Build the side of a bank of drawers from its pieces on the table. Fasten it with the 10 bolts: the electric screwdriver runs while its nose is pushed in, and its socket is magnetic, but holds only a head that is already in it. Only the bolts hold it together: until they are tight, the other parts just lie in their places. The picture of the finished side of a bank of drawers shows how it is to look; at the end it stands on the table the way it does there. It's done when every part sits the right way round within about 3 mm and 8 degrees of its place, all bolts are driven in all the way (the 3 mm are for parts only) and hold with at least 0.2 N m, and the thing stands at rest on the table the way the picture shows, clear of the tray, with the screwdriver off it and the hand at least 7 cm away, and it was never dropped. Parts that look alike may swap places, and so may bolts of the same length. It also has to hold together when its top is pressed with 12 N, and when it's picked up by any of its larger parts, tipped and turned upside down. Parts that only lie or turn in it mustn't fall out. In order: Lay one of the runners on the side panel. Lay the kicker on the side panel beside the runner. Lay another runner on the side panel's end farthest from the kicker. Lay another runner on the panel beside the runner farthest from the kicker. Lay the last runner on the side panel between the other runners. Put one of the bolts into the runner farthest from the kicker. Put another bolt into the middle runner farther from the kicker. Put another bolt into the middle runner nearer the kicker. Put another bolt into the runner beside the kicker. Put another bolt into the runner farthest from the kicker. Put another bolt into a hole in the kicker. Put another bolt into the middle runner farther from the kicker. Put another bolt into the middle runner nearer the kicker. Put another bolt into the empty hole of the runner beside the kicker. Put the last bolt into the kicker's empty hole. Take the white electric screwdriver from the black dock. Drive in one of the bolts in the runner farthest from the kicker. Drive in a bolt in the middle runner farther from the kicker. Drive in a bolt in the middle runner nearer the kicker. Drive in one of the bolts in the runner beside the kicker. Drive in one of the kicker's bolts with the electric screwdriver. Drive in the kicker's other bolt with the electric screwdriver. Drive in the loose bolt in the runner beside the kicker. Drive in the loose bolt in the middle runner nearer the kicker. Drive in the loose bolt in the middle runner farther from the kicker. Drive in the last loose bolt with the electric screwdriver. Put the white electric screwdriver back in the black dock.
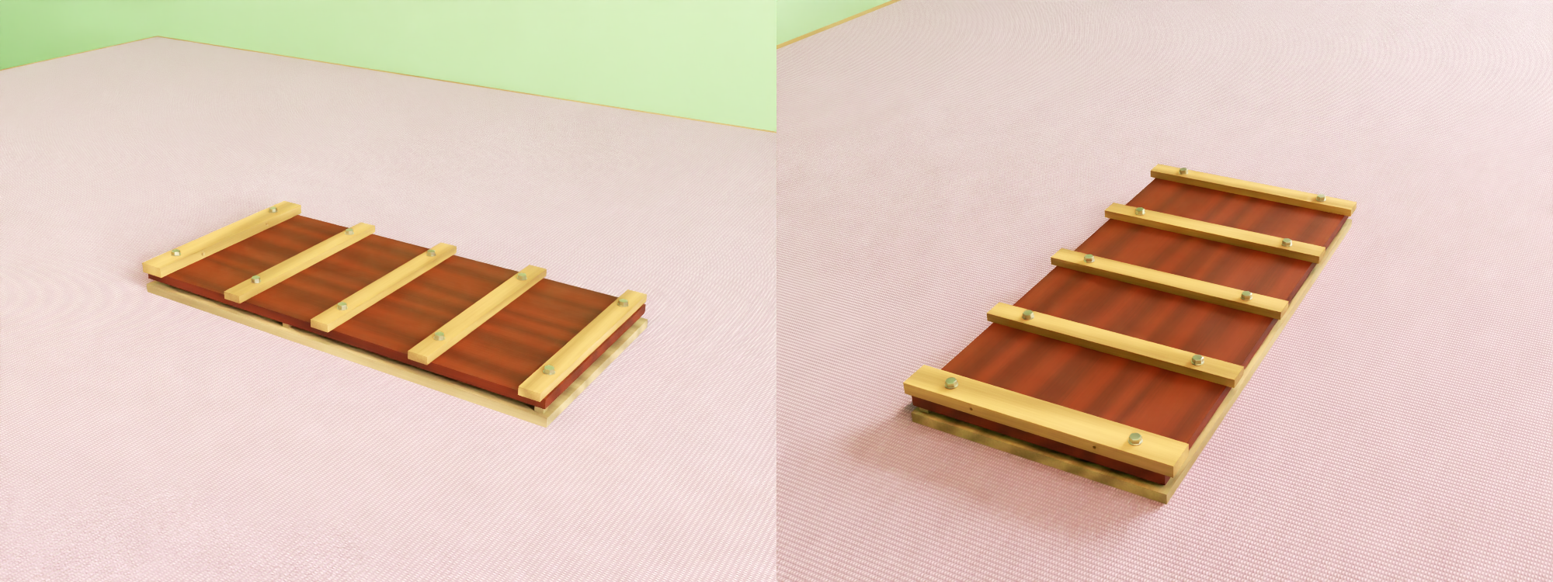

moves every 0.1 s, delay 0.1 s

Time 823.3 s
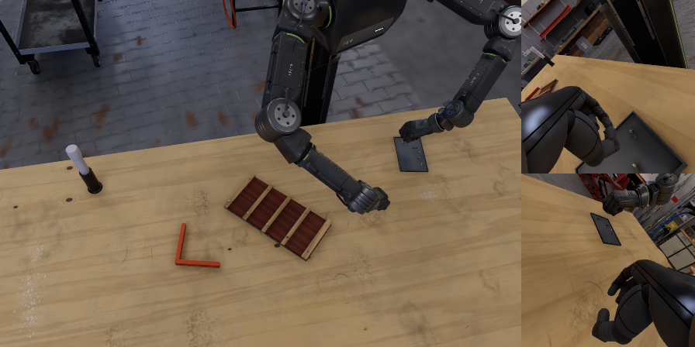C557 R579783402500600500579500561012t514522590i514556592m505536562r492534555l482533550e507703419 L625792474496600504599505484000t515467590i516457592m505463559r492466552l482467547e681706516

R499500502 L482498492486505505500
L482497492486505505500i500501500
L481498492486505504500
L481498492487504504500
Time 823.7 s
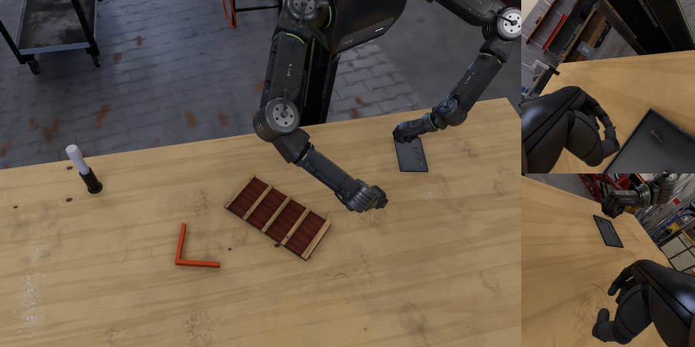C557 R579783403500600500578500562012t514522590i514556592m505536562r492534555l482533550e507703419 L618791470490599488597507477000t515467590i516457592m505463559r492466552l482467548e680708517

L481498492487504504500
L482498492487504505500
L481498492486505505500
L481498492486505504500i500502499
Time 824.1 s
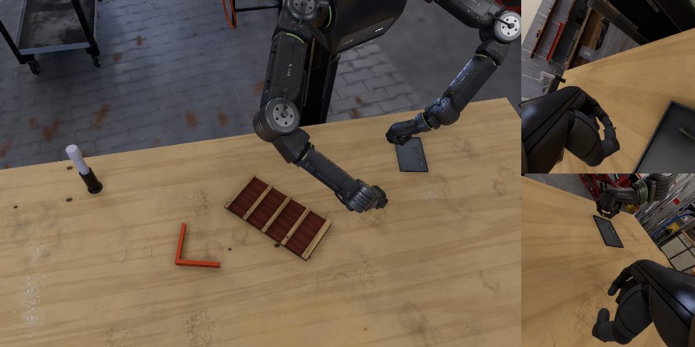C557 R579783404500600500578500562012t514522590i514556592m505536562r492534555l482533550e507704419 L611790467484595473595507471000t515467590i516456592m505463559r492466552l482467548e679711517

L481498492486504504500
L482499492487504504500
L482499492487504505500
L481499492487505504500
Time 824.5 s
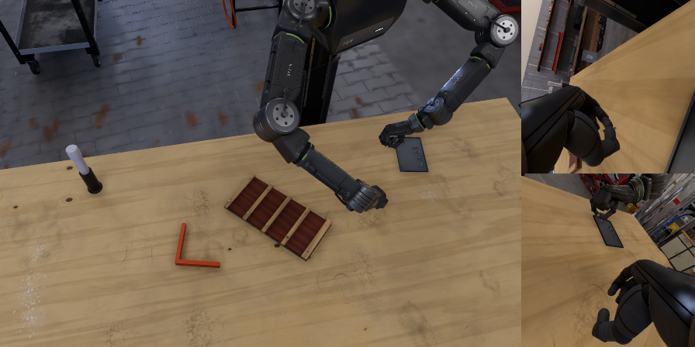C557 R579783404500600500578500562012t514522590i514556592m505536562r492534555l482533550e507704419 L604790463478588459593507464000t515467590i516457592m505463559r492466552l482467548e678714517

L481499492487505504500
L480499491487505504500
L481499491487504505500
L481499491486504505500
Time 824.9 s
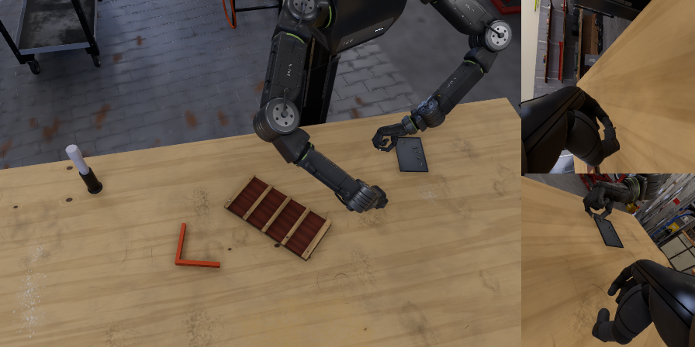C557 R579783403500600500578500562012t514522590i514556592m505536562r492534555l482533550e507704419 L597790459470580447590506457000t515467590i516457592m505463559r492466552l482467548e675720517

L482500491486504504500
L482500491486504504500
L482499492487504504500
R500499501 L482499492487504504500
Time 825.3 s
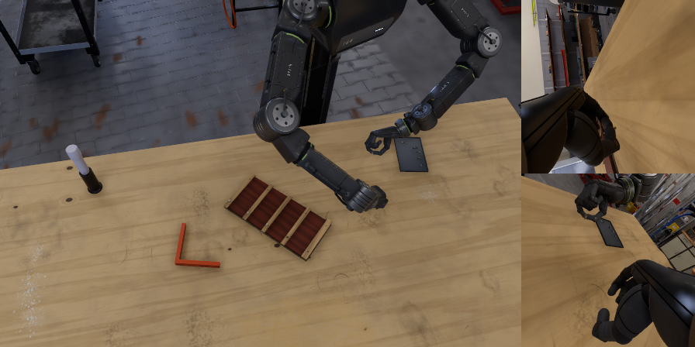C557 R579783404500600500578500562012t514522590i514556592m505536562r492534555l482533550e507704419 L590789455463568437588503452000t515467590i516457592m505463559r492466552l482467548e671726518

L482499492487505504500t500499500
L482499492487505504500
L483499492487504504500
L484500492488503504500
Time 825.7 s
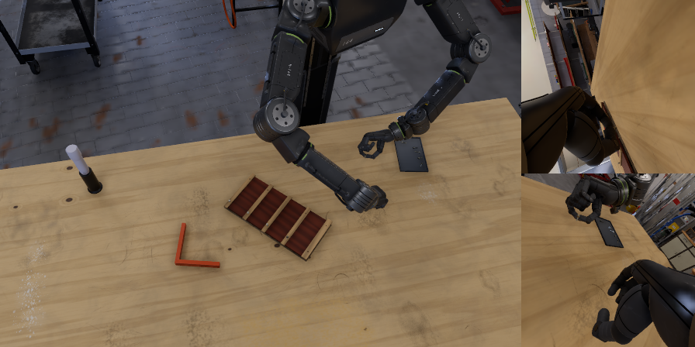C557 R579783403500600500578500562012t514522590i514556592m505536562r492534555l482533550e507703419 L584789452456555429584499446000t515467590i516457592m505463559r492466552l482467548e666733520

L487500494490503503500
L490499496492503502500
hold
L497499500498500501500
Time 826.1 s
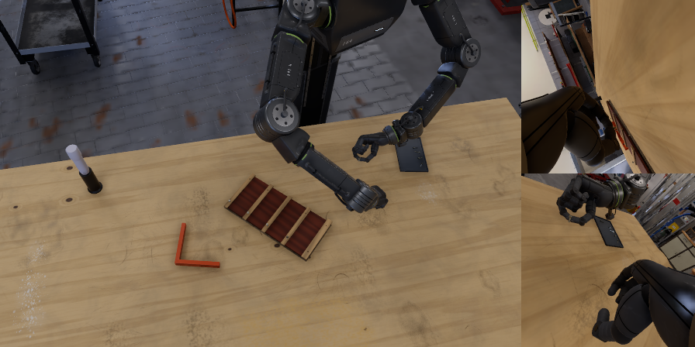C557 R579783403500600500578500562012t514522590i514556592m505536562r492534555l482533550e507703419 L579788449451544425582495443000t515467590i516457592m505463559r492466552l482467548e661738521

L499499500
hold
L500499501
hold
